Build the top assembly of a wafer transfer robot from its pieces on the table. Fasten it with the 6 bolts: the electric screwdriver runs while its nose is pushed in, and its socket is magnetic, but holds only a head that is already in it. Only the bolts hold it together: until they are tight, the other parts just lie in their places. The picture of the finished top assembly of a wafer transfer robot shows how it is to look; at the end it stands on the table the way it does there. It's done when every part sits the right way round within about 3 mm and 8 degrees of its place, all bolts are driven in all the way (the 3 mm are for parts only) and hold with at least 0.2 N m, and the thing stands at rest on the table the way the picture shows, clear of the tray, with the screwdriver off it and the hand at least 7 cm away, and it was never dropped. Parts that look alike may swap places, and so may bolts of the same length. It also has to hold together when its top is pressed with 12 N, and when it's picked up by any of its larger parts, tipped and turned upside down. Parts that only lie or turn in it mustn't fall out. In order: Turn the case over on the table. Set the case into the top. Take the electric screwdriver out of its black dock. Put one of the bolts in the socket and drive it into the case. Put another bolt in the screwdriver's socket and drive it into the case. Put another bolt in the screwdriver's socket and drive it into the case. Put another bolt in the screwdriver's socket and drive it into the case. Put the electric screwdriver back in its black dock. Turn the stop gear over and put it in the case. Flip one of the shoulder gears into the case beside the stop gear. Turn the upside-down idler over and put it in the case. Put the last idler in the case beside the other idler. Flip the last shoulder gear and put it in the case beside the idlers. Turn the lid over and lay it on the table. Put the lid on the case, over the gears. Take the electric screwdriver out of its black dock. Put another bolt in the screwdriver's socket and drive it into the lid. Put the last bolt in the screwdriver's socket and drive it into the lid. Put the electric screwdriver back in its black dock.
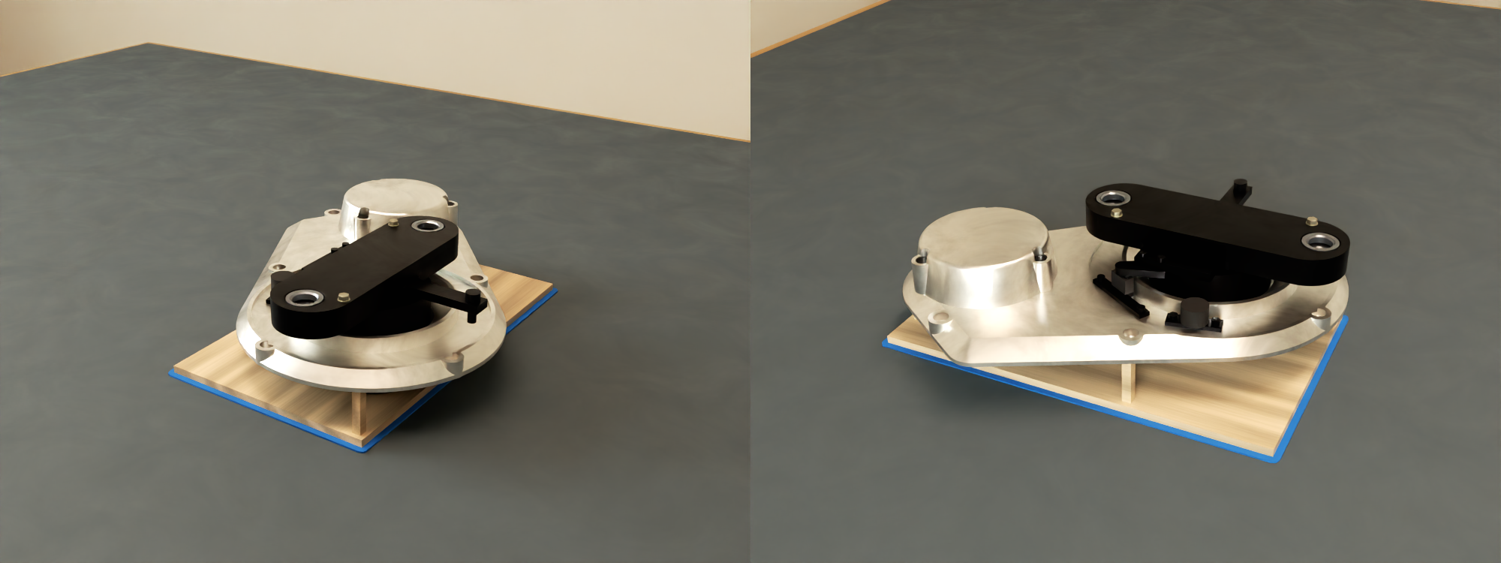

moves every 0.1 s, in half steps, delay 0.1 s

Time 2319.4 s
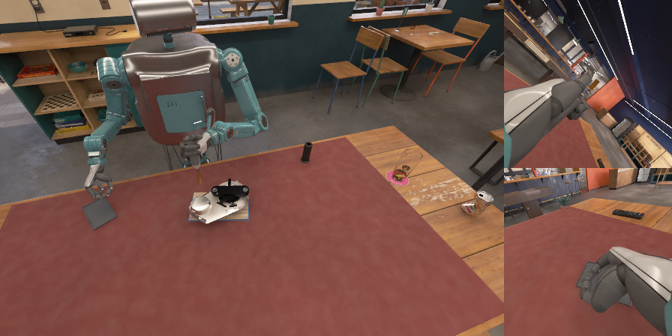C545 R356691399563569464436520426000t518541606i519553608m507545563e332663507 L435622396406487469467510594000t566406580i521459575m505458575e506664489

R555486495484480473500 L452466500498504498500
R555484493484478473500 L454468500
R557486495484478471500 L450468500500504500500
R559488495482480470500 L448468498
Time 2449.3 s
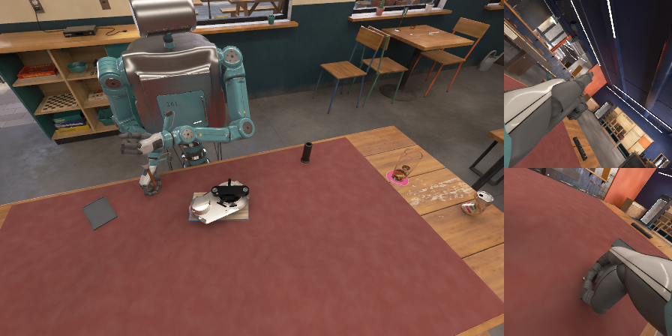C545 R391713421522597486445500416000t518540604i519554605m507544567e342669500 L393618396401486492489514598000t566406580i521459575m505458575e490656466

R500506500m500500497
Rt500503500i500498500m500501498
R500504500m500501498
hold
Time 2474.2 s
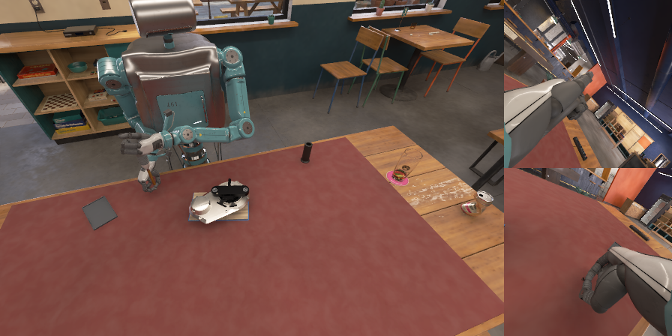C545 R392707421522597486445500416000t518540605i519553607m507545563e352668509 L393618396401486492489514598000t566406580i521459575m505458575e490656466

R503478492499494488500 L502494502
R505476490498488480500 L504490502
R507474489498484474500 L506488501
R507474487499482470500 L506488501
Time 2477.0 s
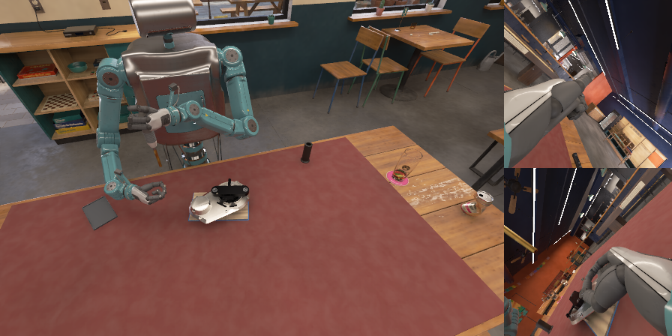C545 R419677400589487544544501410000t518541605i519553607m507545563e336668465 L405597399403484480478514596000t566406580i521459575m505458575e494652463

R510496499499494490500 L502496500
hold
hold
R500500500500500500500
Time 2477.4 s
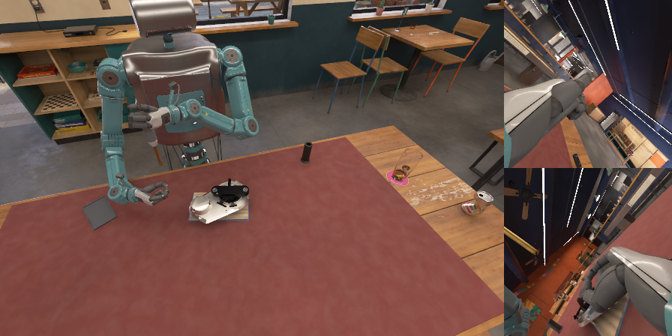C545 R420676400586481547548497412000t518541605i519553607m507545563e341669462 L405596399403484480477514596000t566406580i521459575m505458575e494652463

L500498500
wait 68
R500500500500498500500 L500506500500502500500
R500500500500492500500 L498524500500506500500
R500500500500488500500 L496544500500512498500
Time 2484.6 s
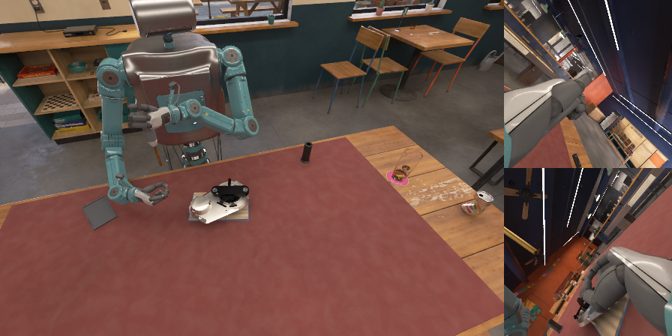C545 R420676400586481548548497412000t518541605i519553607m507545563e342669462 L405596399403484480478514596000t566406580i521459575m505458575e494652463

R500500498500484500500 L496558500500516496500
R502500498500480500500 L496566500500520496500
R502500500500480500500 L496566500500520498500
R500500500500484500500 L498560500500516498500
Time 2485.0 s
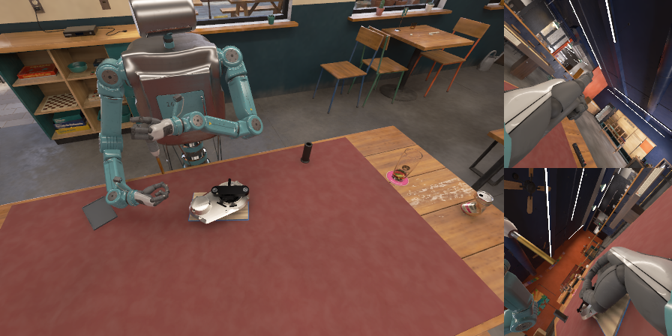C545 R420676400580481557558497418000t518541605i519553607m507545563e343668455 L404608399402485491489515598000t566406580i521459575m505458575e500652466

R500500500500488500500 L496546500500512498500
R500500500500490500500 L496530500500510498500
hold
hold
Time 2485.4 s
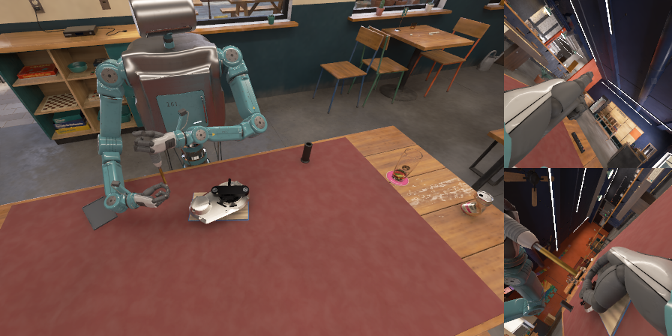C545 R420676400574480565566497425000t518541605i519553607m507545563e345666450 L403618399401485501498515599000t566406580i521459575m505458575e504650466

R500498500 L500498502
hold
hold
hold
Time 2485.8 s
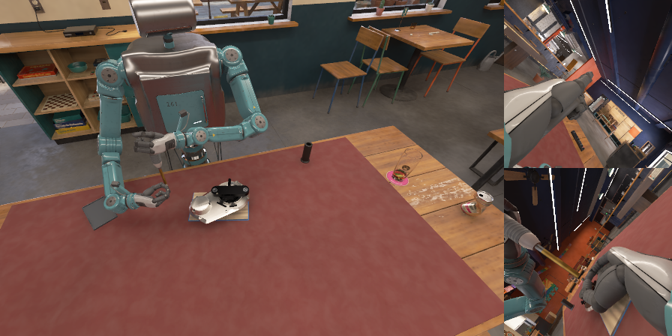C545 R420676400573480565566497425000t518541605i519553607m507545563e345666450 L403618400401485501499515599000t566406580i521459575m505458575e504650466

hold
hold
hold
hold
hold
hold
L500500500
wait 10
Ri501496497
hold
hold
hold
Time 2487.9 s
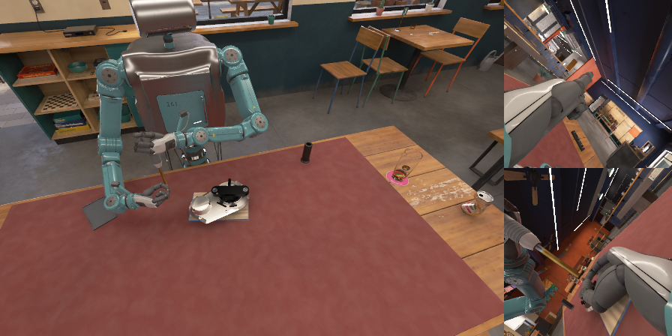C545 R420676400573481565566497425000t518541605i519553607m507545563e345666450 L403619399401485501499515599000t566406580i521459575m505458575e504650466

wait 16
Rt501504498
hold
hold
hold
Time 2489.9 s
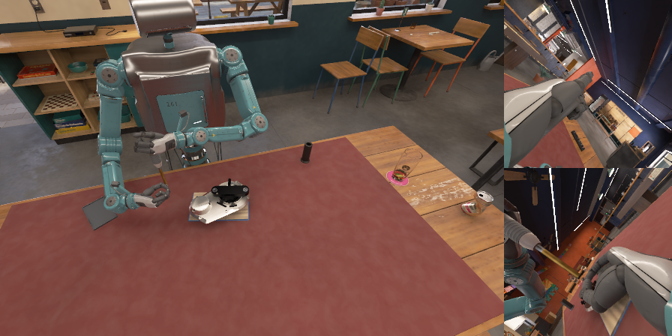C545 R420676400573481565566497425000t518541605i519553607m507545563e345666450 L403619399401485501499515599000t566406580i521459575m505458575e504650466

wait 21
R500494502
R500490502
hold
R498498500
hold
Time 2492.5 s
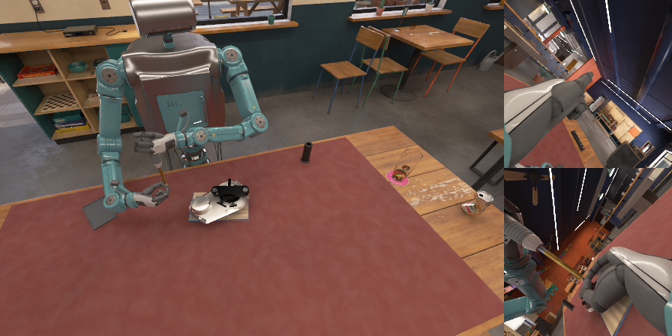C545 R420674400573481565566497425000t518541605i519553607m507545563e344666450 L403619400401485501499515599000t566406580i521459575m505458575e504650466

hold
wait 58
R500498500
R500496500
R500496500
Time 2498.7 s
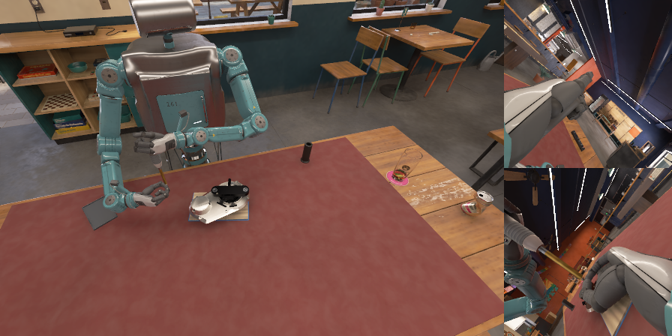C545 R420674400573481565566497425000t518541605i519553607m507545563e344666450 L403619399401485501499515599000t566406580i521459575m505458575e504650466

R500496500
hold
R500496500
hold
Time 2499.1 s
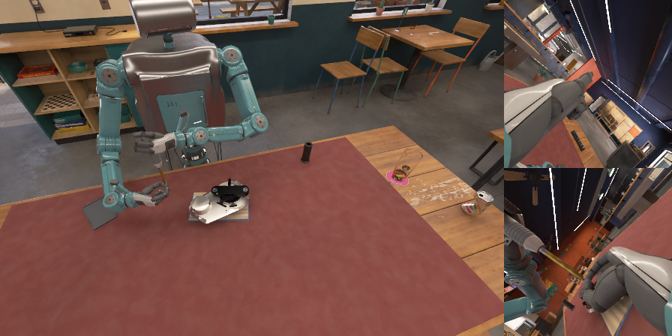C545 R420673400573481565566497425000t518541605i519553607m507545563e344666450 L403618400401486501499515599000t566406580i521459575m505458575e505650465

hold
Ri501496498
hold
hold
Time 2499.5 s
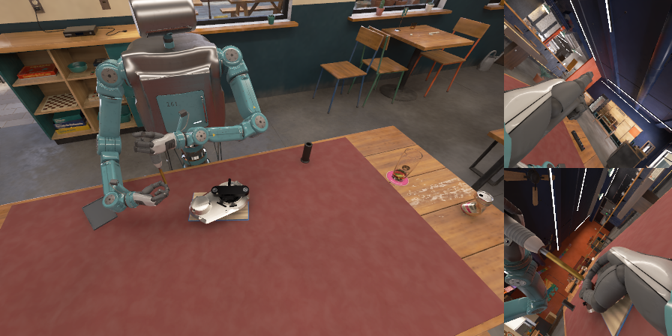C545 R420673400573480565566497425000t518541605i519553607m507545563e343666451 L403618400401486501499515599000t566406580i521459575m505458575e505650465

hold
hold
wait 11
R500500500500496500500
R502500500500482500500
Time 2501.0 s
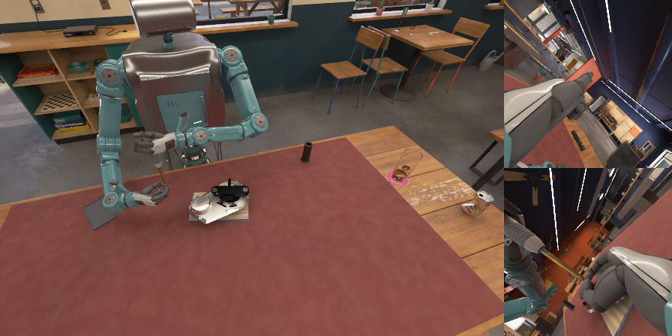C545 R420673400573480565566497425000t518541606i520553607m507545563e344666451 L403619399401486501499515599000t566406580i521459575m505458575e505650465

R502500498500472500500
R502498498500472500500
R500498500500480500500
R500500500498492500500
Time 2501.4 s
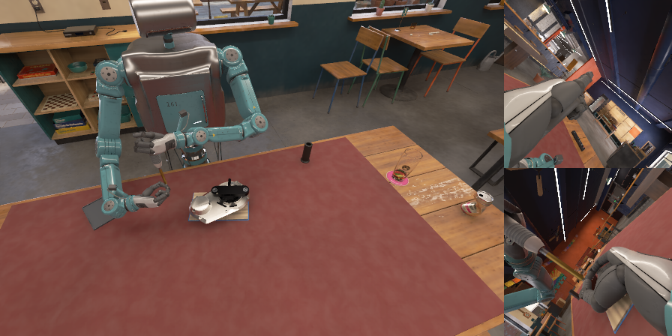C545 R420673400562480576577497436000t518541606i520553607m507545563e348663442 L403619399401486501499514599000t566406580i521459575m505458575e504650466

R500500500498504502500
R500500500500518502500
R498500500500528500500
R498498502500534500500
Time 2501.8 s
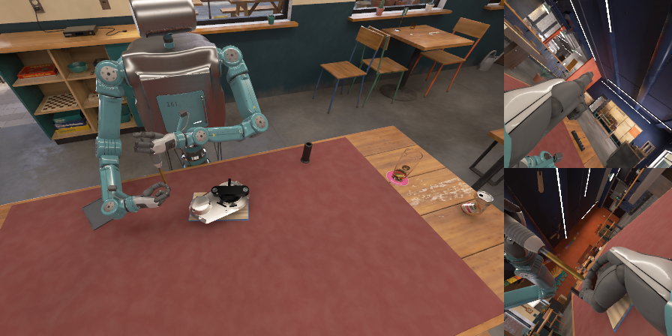C545 R420673400563481575576497435000t518541606i520553607m507545563e347663443 L403619399401486501499514599000t566406580i521459575m505458575e505650465

R498498502500536500500e468520566
R498500502500536500500
R500500502500530498500
R500500504500520498500
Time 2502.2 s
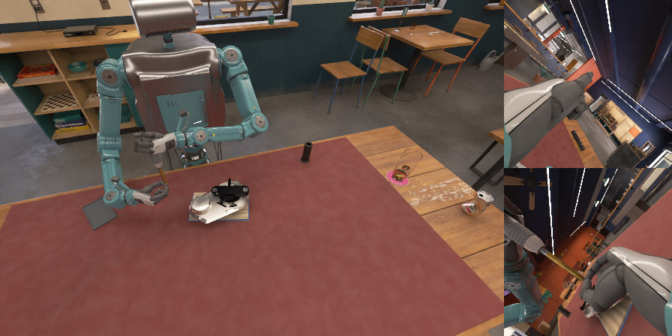C545 R420673400580481557557497418000t518541606i520553607m507545563e341668456 L403619399401486501499515599000t566406580i521459575m505458575e505650465

Lm500499494
R500500500500494500500
R500500498500482500500
R502500498500472500500
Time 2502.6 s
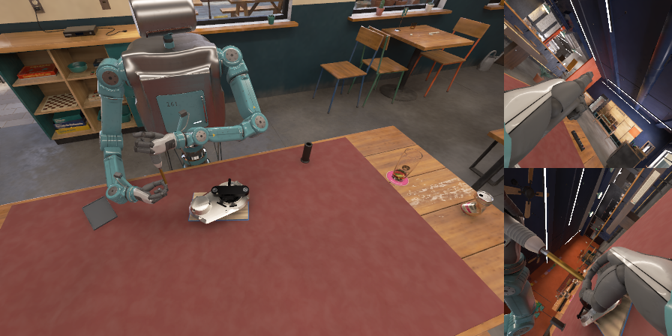C545 R420673400584481551552497414000t518541606i520553607m507545563e341669460 L403619400401486501499515599000t566406580i521460575m505458575e505650466

R502500498500470500500
R500500498500480500500
hold
hold
